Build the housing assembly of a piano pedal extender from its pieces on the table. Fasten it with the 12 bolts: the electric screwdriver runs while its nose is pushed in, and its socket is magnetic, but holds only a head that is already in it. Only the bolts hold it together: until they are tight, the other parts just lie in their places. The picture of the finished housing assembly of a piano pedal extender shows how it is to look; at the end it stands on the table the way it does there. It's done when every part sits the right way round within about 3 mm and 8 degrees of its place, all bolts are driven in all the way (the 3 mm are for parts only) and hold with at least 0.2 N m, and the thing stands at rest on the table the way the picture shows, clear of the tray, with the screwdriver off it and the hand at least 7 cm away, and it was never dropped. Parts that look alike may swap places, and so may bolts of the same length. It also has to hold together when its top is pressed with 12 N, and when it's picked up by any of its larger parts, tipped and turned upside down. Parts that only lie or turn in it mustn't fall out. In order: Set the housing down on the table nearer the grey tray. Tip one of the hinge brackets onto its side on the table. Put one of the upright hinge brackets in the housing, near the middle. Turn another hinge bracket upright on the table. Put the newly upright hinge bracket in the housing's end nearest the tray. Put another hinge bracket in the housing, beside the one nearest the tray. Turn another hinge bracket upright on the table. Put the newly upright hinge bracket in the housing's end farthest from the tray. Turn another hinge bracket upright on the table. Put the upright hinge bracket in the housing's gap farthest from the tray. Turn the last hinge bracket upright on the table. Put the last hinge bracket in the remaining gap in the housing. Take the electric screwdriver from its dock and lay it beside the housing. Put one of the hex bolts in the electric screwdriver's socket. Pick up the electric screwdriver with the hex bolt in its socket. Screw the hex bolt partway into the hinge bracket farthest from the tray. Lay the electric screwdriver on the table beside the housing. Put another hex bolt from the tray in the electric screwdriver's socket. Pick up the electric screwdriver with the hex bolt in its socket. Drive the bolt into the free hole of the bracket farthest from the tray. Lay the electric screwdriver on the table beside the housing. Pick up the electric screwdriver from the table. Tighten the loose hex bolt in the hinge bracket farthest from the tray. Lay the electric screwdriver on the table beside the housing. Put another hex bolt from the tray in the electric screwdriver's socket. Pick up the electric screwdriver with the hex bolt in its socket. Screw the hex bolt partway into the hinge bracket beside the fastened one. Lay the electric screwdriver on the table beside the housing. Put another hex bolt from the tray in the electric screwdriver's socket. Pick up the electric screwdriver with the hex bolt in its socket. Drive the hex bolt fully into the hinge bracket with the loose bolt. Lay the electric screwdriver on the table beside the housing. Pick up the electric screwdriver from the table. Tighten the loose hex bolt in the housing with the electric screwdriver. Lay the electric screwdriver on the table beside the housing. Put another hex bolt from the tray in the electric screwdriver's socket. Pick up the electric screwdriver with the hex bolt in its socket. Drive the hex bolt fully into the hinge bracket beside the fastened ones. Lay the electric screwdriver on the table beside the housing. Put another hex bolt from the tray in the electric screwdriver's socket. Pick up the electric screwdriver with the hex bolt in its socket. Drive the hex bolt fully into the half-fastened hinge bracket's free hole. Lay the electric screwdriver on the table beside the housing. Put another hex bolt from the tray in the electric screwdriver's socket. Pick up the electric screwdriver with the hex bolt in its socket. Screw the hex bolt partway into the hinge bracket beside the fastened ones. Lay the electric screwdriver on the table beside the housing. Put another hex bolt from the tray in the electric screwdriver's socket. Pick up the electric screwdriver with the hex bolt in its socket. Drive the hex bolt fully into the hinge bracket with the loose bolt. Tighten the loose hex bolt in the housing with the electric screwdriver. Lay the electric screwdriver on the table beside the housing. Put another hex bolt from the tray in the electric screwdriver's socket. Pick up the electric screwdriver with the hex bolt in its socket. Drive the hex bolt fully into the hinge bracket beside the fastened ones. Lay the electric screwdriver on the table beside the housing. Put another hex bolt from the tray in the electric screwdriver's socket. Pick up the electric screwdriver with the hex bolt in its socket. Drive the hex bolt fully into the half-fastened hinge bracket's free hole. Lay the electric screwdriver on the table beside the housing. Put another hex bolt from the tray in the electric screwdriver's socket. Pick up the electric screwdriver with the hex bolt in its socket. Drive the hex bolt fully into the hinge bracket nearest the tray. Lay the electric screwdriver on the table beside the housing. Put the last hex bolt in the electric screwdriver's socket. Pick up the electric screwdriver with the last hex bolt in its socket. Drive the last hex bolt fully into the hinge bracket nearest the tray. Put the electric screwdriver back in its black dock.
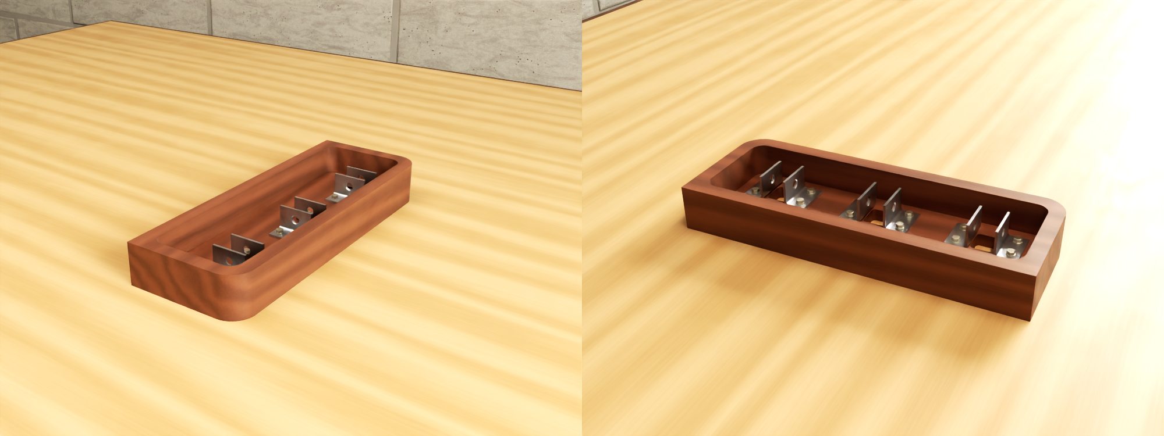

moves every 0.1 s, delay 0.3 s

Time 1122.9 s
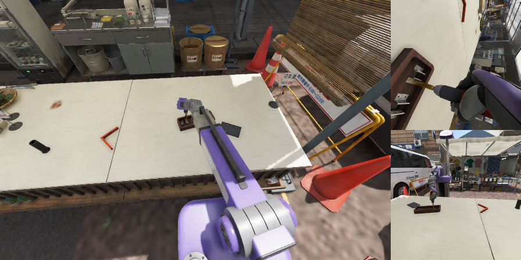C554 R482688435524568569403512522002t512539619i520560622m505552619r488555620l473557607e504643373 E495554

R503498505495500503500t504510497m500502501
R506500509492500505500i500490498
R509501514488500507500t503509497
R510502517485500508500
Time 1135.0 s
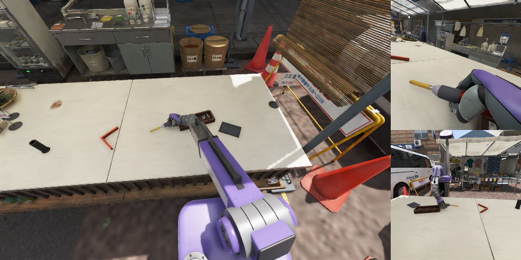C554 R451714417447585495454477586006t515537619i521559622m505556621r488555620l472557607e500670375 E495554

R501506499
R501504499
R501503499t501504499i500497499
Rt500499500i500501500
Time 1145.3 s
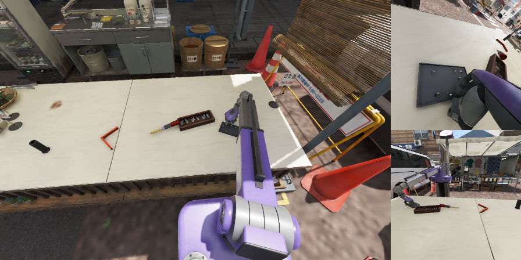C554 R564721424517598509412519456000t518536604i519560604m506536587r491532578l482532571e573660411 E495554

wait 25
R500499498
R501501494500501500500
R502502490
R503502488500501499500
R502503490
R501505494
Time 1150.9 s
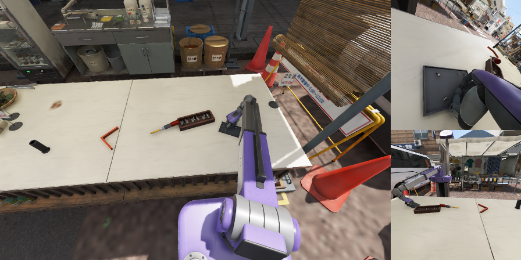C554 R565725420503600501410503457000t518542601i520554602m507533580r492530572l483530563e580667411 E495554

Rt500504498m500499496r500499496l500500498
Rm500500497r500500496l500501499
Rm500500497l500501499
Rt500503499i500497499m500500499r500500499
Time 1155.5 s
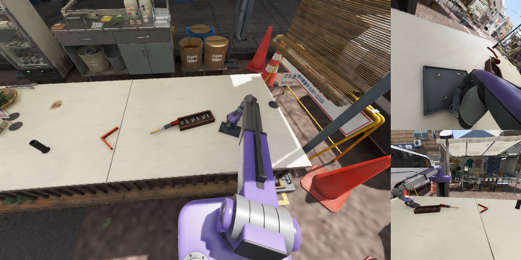C554 R565724420502600501410503457000t518541603i519554603m506536586r492531578l482532570e581666411 E495554

Rt500497500i500499499
Rt500500499i501497498m500500499r500500498l500500499
Rt500502498i501494497m500498496r500499496l501499496
Ri501495497
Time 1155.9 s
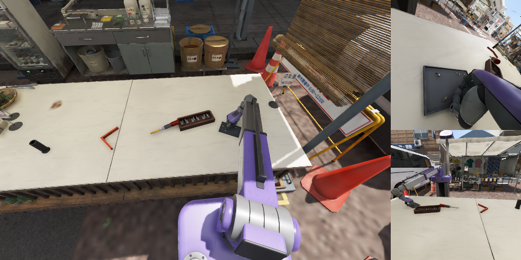C554 R565724420502600501410503457000t518543603i519554603m506536586r492531578l482532570e581666411 E495554

Rt500504499i501495497m500498496r500499496l502499496
Rt500504498i501495496m500498496r500499496l502500496
Ri501495497m500498496r500499496l502500496
R501497500t500503499i501496498m500499496r500499496l501499496
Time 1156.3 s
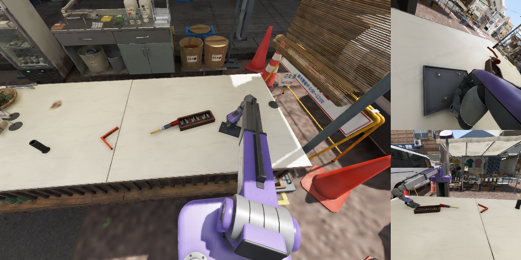C554 R565725420502600501410503457000t518542602i520553603m506535583r492531576l482531567e581667411 E495554

R500493501t500502499m500499496r500499496l500499496
R500489504m500499496r500499496
R499488506i500497498m500499496r500499496
R499490509i500498498m500500497r500500496l500501499
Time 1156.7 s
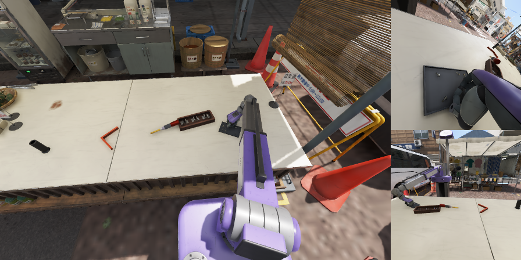C554 R565724420502600501410503457000t518542603i520553602m507533579r492529572l484531562e581666411 E495554

R499492509
Rm500501499l500501501
Rr500501498
hold
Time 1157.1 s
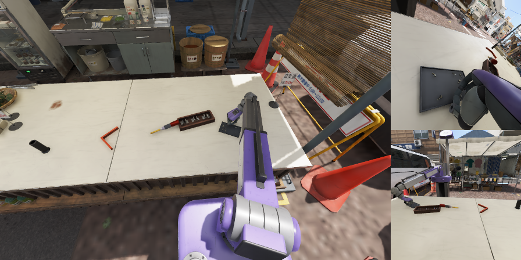C554 R565721422502600501410502457000t518541603i520553603m507532574r492528568l483530559e581663413 E495554

Rm500500501r500501499
hold
Ri500498499l501500502
hold
R497495499500501500500
R491487497500503500500r499500499
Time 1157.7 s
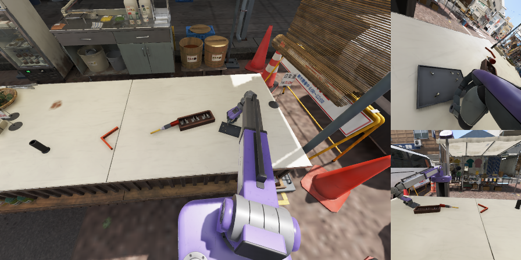C554 R565720424502600501410502457000t518542603i520553602m507533574r492530567l483531559e581662415 E495554

R480480495500505500500
R466478493501508501500
R453481491501511501500
R446484491501514501500r500500499
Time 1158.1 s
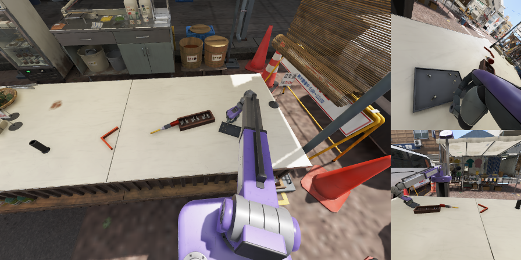C554 R563717423502600501409502459000t518542603i520553602m507533574r492530567l483531560e580661414 E495554

R442487491500516502500
R443491492500518502500
R442494491501519502500
R442497490501520502500
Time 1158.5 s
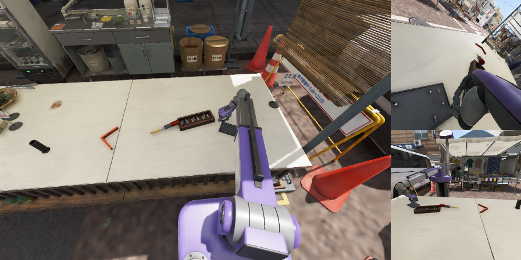C554 R545710421502600501404502473000t518542603i520553602m507533574r492530567l483531560e567654407 E495554

R442496489502521502500
R445495490502521502500
R446494491502521502500
R447495492502522503500
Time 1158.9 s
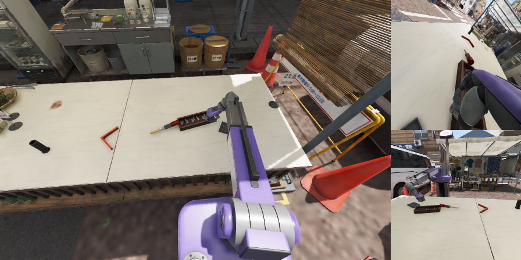C554 R523709417501600501400501498000t518542603i520553602m507533574r492530567l483531560e551652398 E495554

R446497491502522503500
R446499490502522502500
R446500490502522501500
R447499491502522501500
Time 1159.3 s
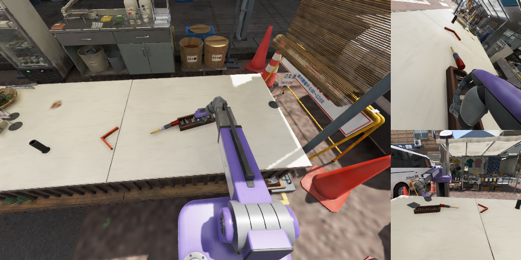C554 R502707414499600502403499526000t518542603i520553602m507533574r492530567l483531560e534651386 E495554

R446499491503522501500
R446501490503521501500t501503498
R444502489503521501500
R442503488503521501500
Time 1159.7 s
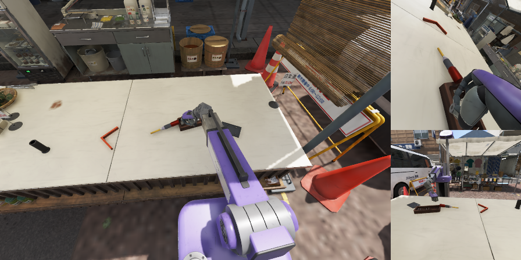C554 R482707411500600504415498552000t518542603i520553602m507533574r492530567l483531560e515651375 E495554

R440503489503521501500
R439505490502521501500
R439507491502520501500
R440509491502519501500
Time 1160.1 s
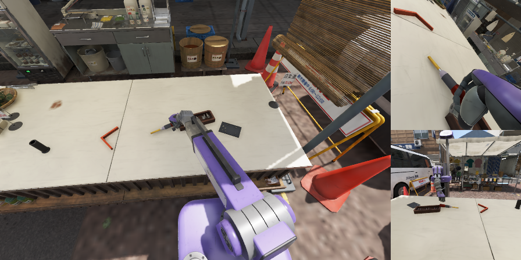C554 R461708407501600506432496573000t518542603i520553602m507533574r492530567l483531560e495652365 E495554

R442511491502518500500
R443513491502517500500
R447516491502515500500
R454519492502512501500
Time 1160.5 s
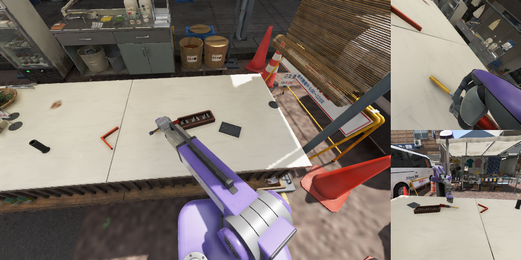C554 R438712404503600508454494588000t518542603i520553602m507533574r492530567l483531560e470655358 E495554

R466521494501509501500
R480521496500506500500
R491516498500503500500
R497508499
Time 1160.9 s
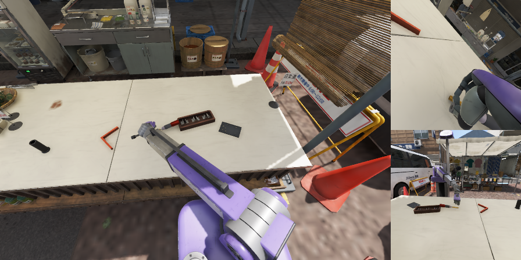C554 R419718401505599509471493595000t518542603i520553602m507533574r492530567l483531560e447661354 E495554

R500502499
Rt500503498
hold
hold
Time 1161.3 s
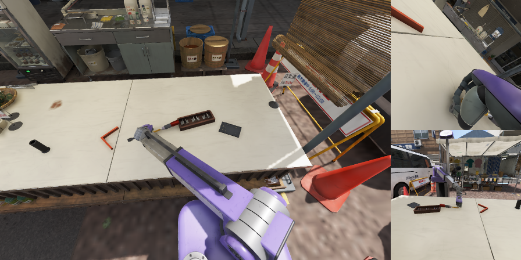C554 R415724400505599509475493596000t518542603i520553602m507533574r492530567l483531560e440667353 E495554

hold
hold
hold
R501499500t500502499i501497498
R503499503
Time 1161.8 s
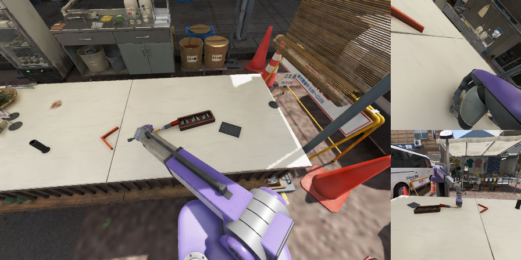C554 R415724400505599509475493596000t518542603i520553602m507533574r492530567l483531560e440667353 E495554

R504500506
R505501506501501500500
R505502504
R504502502
hold
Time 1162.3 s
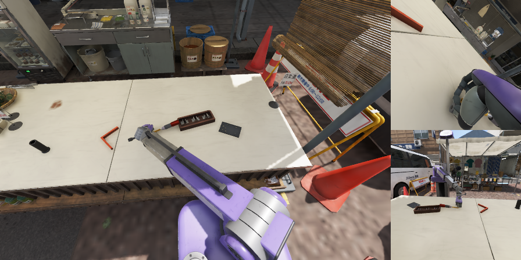C554 R416724401505599509474493596000t518542603i520552602m507533574r492530567l483531560e441667354 E495554

R501498500
hold
hold
hold
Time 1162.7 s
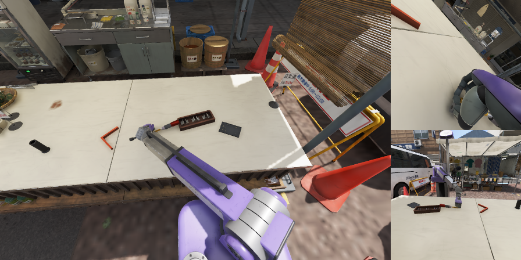C554 R417725402506599510475492597000t518542603i520552602m507533574r492530567l483531560e441669355 E495554

R502499500
R503500500
R503500500
R503500500
R502499501500499500500
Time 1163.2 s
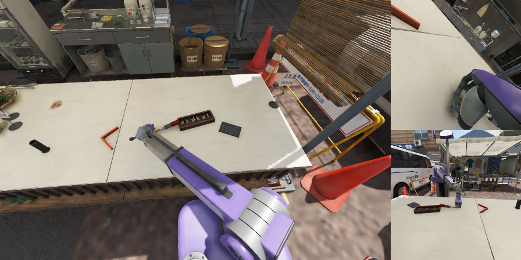C554 R417725402506599510475492597000t518542603i520552602m507533574r492530567l483531560e441668355 E495554

R502499501500498500500
R501499501500497500500
R502500500500495500500
R502499500500493500500
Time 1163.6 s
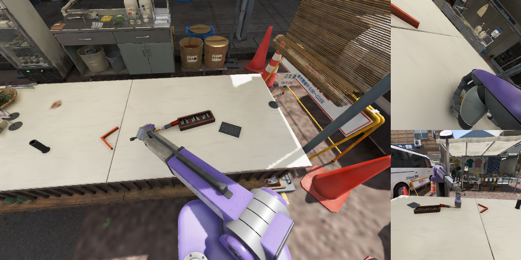C554 R418725403506599510475492596000t518542603i520552602m507533574r492530567l483531560e442669355 E495554

R502498499501492500500
R502498499503493500500
R502499499504495499500
R501499499503498498500
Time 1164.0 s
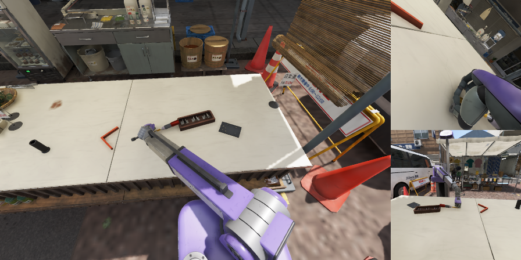C554 R418725403505599510469492595000t518542603i520552602m507533574r492530567l483531560e444669355 E495554

R501498499502500497500t500502499
R501498500499502495500
R501498500494503492500
R500499501490503491500
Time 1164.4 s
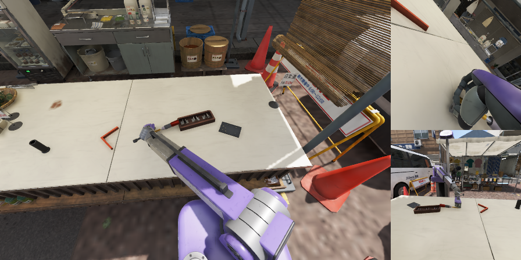C554 R418725403506599514462489592000t518542603i520553602m507533574r492530567l483531560e446669354 E495554

R500499501487503491500
R501499501486504492500
R501498501486504493500
R501499501486504494500
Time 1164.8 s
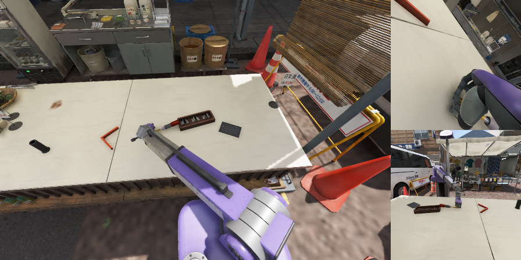C554 R418725403515599508465498593000t518542603i520552602m507533574r492530567l483531560e441667357 E495554

R501498501486503495500
R501498501486503495500
R501499501486503495500
R501499500489503496500
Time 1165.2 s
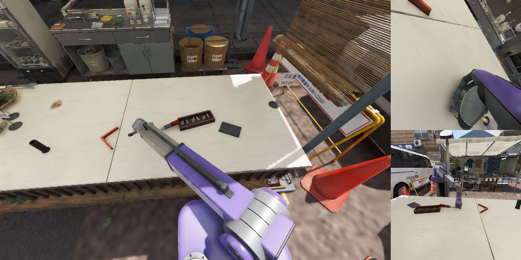C554 R419725402524596489470518594000t518542603i520552602m507533574r492530567l483531560e435663365 E495554

R501498500493502498500
R501499499500501502500t500501499i500499499r500500499
R501499499508499507500t500500499i500501500r500500501l500500501
R501499498512498511500t500499500r499500500l499500500
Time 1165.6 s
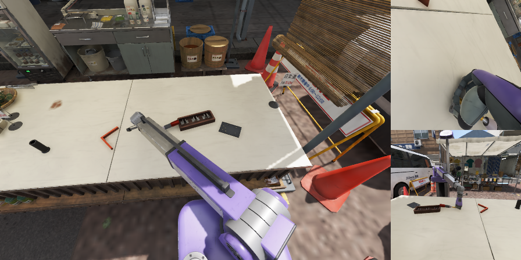C554 R419725402529591472475536590000t518541603i520552602m507533574r492530567l483531560e431661374 E495554

R501498498511498512500r500500499l500500499
R501499498509499511500t500497500i500503501m500500502r500500501l500500501
R501499498507499510500t500493502i499507502m500502507r500501503l501500505
R501499498508499510500t499494501i498507502m500503509r499502505l500500504
